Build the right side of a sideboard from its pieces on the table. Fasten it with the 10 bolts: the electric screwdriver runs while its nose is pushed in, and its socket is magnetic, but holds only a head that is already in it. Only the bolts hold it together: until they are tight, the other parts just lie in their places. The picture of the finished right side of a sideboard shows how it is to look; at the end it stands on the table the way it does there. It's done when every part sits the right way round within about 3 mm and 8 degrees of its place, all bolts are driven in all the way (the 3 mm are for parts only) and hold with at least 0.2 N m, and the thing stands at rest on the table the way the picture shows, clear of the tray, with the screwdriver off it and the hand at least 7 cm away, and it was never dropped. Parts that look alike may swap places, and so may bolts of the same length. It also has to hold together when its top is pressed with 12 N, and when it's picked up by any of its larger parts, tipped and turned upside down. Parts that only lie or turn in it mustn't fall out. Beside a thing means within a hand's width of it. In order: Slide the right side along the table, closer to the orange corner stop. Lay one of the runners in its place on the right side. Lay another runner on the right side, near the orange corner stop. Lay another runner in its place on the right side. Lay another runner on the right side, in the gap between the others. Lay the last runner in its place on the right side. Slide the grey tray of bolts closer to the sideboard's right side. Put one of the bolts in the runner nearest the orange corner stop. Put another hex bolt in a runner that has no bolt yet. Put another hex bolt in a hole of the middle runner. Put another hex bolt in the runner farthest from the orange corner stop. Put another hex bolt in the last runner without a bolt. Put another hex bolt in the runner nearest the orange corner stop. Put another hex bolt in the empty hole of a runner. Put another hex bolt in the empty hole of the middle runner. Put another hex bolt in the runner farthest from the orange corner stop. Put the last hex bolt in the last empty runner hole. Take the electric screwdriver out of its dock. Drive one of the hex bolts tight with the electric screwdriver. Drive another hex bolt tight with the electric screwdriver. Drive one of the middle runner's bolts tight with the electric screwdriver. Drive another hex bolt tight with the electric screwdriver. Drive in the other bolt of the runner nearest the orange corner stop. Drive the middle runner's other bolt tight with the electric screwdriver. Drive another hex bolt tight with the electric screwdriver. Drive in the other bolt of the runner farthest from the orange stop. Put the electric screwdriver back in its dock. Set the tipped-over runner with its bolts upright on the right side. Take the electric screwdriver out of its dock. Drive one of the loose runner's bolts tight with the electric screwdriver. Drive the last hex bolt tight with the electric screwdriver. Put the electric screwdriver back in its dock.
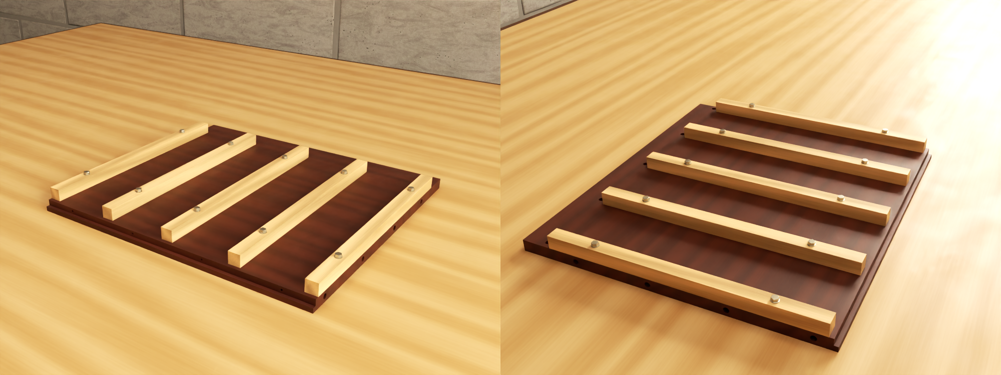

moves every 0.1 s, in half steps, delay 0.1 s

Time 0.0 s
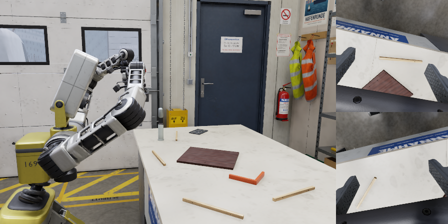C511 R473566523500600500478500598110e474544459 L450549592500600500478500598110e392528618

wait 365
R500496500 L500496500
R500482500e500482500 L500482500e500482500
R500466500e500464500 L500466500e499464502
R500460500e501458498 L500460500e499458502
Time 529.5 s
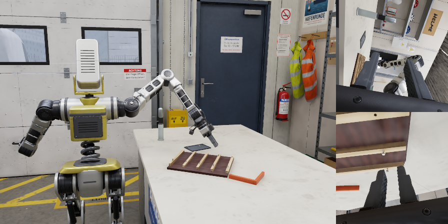C511 R571620624556581484519506598018e499526662 L362588692598500522500400500040e301624618

R488488534482474516500
R491488534482474516503
R489488532482474516500
R486490533479474516500
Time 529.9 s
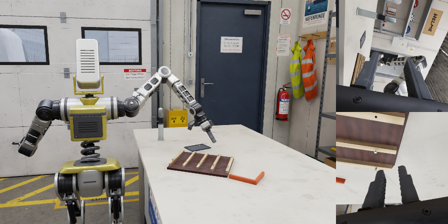C511 R569617631549585483498521598021e495521663 L362588692598500522500400500040e301624618

R486492530481474518500
R488492531482476516500
R488492531482476516500
R489494532481474518500
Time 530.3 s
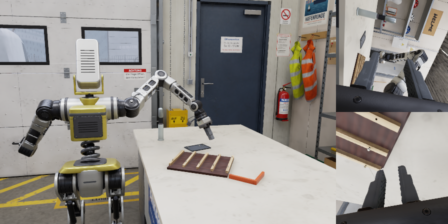C511 R566615638542588479476534591021e488527674 L362588692598500522500400500040e301624618

R488494531481474518500
R488496531482474516504
R489496530482476516500
R489496530482476516500e486512514
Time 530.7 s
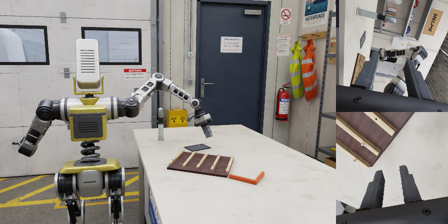C511 R564614645535590473453542578025e483532680 L362588692598500522500400500040e301624618

R488500531482474516500
R488500531482474516500
R490500531482474516500
R490502531482474516500
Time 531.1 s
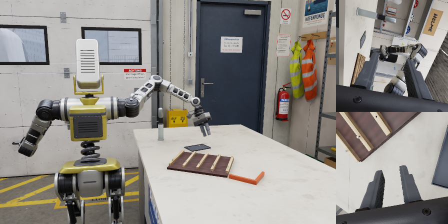C511 R561613652530589467434545561025e480535684 L362588692598500522500400500040e301624618

R489504530481476518500
R489504530481476518503
R489506530482474516500
R489506532482474516500
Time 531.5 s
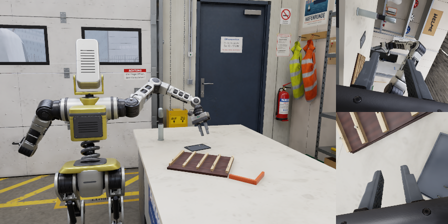C511 R559614658526587459419542540028e478540687 L362588692598500522500400500040e301624618

R490506531482474516500
R490508531482474516500
R490510531482476516500e497514507
R490510531482476516500
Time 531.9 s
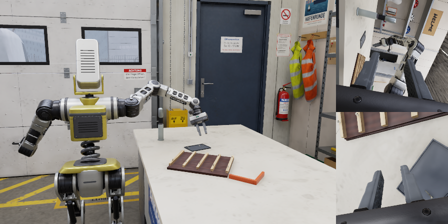C511 R556616665524584451408535516028e476544689 L362588692598500522500400500040e301624618

R492510529482474516500
R490512531480474515504
R490512531482474516500
R492514532482474516500
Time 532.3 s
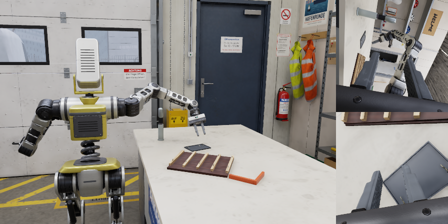C511 R554618672524579444403524493032e475548691 L362588692598500522500400500040e301624618

R492514529482476516500
R492514529482476516500
R493518528483476515500
R493526525484480513500
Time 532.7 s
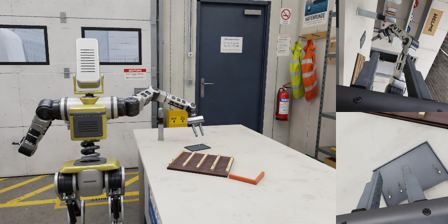C511 R553621679526574438405510472032e475553692 L362588692598500522500400500040e301624618

R495530519490486510500
R498532512492490507500
R498530506496494505500
R499524502
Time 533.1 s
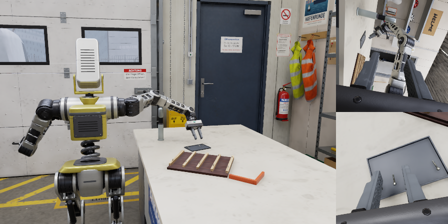C511 R552628683527570434408500462032e475560693 L362588692598500522500400500040e301624618

R500514500
hold
hold
R500500500
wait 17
R500502500500500500483
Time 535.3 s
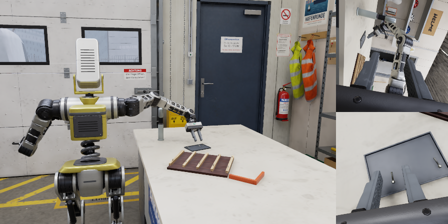C511 R552630683527571435408500461032e476563693 L362588692598500522500400500040e301624618

R502510501500498500500e504500498
R504518501
R504522501500498500500
R502526501
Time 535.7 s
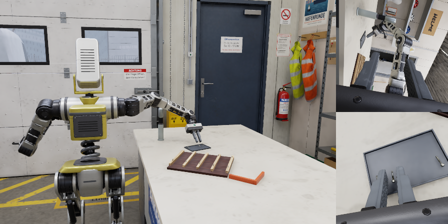C511 R552633683528571435408500460015e477563692 L362588692598500522500400500040e301624618

R502524501500498500500
R503520500
R502512501
R500506500
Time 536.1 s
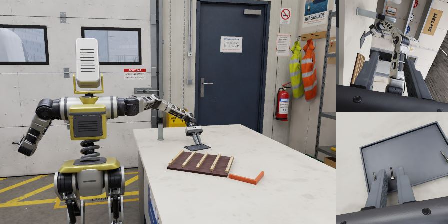C511 R553638683529571435409500459015e478567692 L362588692598500522500400500040e301624618

R500502500
hold
R500502500500500500485
hold
hold
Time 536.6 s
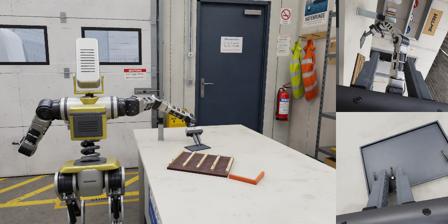C511 R552638683529570435409500459006e478568692 L362588692598500522500400500040e301624618

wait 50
R500498500
R500492500
R501480498
R503470497499498502500
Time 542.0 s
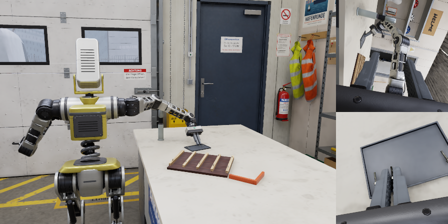C511 R553637683529571435409500459006e477567692 L362588692598500522500400500040e301624618

R503466493499496507500
R506466487497494513500
R511472480495490519500
R514478473493486525500
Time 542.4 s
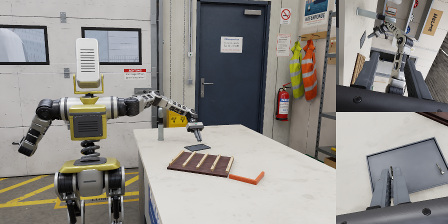C511 R553630681527571435410495457006e478562692 L362588692598500522500400500040e301624618

R515482469492484529500e534474481
R514486467493484531500
R514488467495484532500
R514488467496484530500
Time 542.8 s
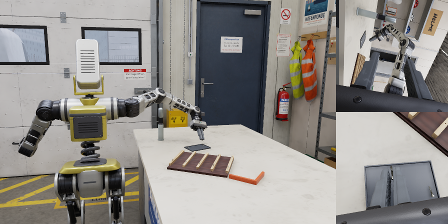C511 R557626674518573434421471446006e484556688 L362588692598500522500400500040e301625618

R511490468496482530500
R511490468498482532500
R509490466499484533500
R508492465500482531500
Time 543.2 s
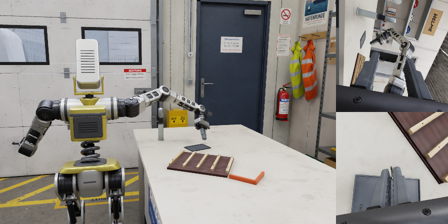C511 R559623667508575434438452438006e491553683 L362588692598500522500400500040e301624618

R505494465502482530500
R505492465502482530500
R506494467502482530500
R505494468503482531500
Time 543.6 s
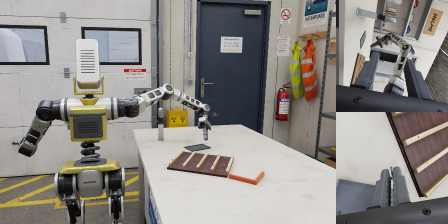C511 R561622659499577436460441430006e497549678 L362588692598500522500400500040e301624618

R502496468505482532500e529486467
R502496468506482531500
R502496468507482529500
R502498468507482529500
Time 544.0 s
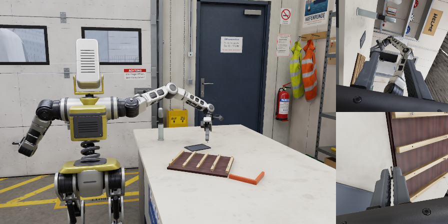C511 R561621652489578438486438423006e504546671 L362588692598500522500400500040e301624618

R502498468507482529500
R500498469510480529500
R498498470511480527500
R497498469511482527500
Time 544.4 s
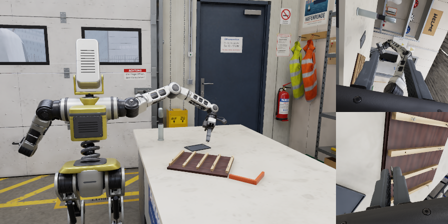C511 R561620645480579442511443418006e508545665 L362588692598500522500400500040e301624618

R497498469513482529500
R497500469513480529500
R496500471514480527500
R496500471514482527500
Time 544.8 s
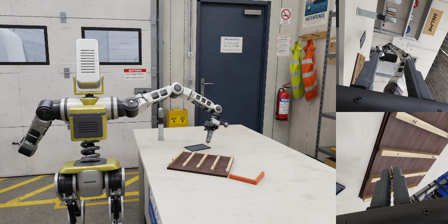C511 R561620638471579446535456417006e512545659 L362588692598500522500400500040e301624618

R494502472515482525500
R494502472515480525500
R493502471515480525500
R493504471518482525500
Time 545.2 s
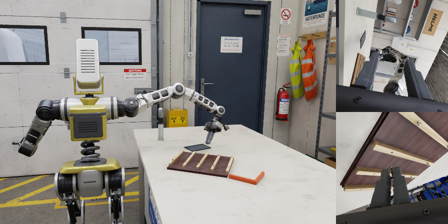C511 R559620632463579451554476419006e515545654 L362588692598500522500400500040e301624618

R493508474518484522500
R494514479513486519500
R496520486510488513500
R498524490508492509500
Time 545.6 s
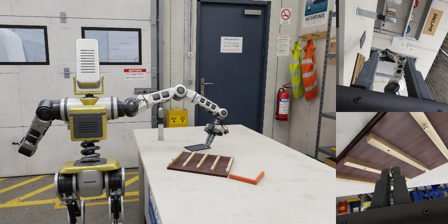C511 R558623627456578456566495425006e517547649 L362588692598500522500400500040e301624618

R498522493
R500520497
R500512500
hold
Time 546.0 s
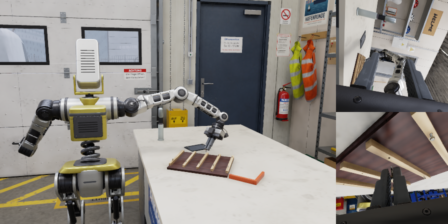C511 R557627625455578457568499426006e519550647 L362588692598500522500400500040e301624618

R500500500
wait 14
R500502500
R500504500
R500508500
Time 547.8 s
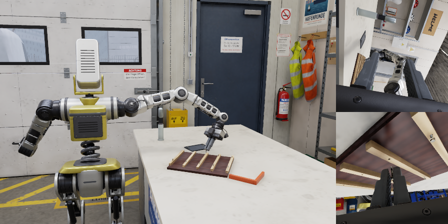C511 R557628625455578457568499426006e519550647 L362588692598500522500400500040e301624618

R499510502
R499510502
R498510499
R500508500
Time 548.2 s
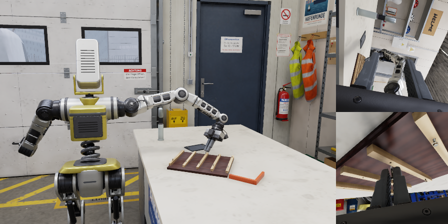C511 R557630626455578457567499426006e519551647 L362588692598500522500400500040e301624618

R500506500
R500504500
hold
R500502500
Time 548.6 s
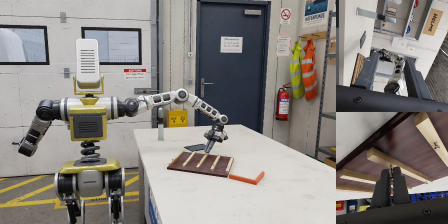C511 R557631625455578457568498426006e519552647 L362588692598500522500400500040e301624618

R500504500
R500504500
R500504500
hold
